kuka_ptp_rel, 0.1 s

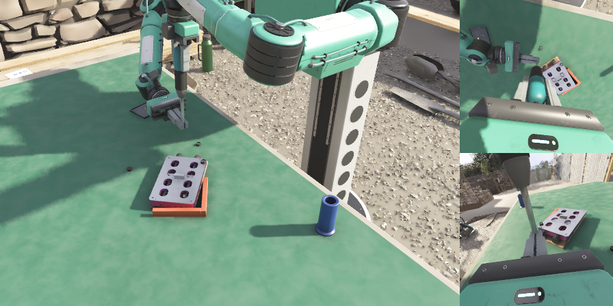R joints 55 53 -89 108 -17 31 -111, 475 -64 845, 0 99 -17, 100 0 0, 2. L joints 95 11 -82 105 94 -97 95, 469 -62 1034, 5 -1 -100, -1 100 -1, 32. Torso joints 597. Base. Camera 975 886 1527, -46 -66 -59, -82 57 0

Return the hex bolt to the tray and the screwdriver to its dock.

R: GRIP(0.0)
L: GRIP(0.0)
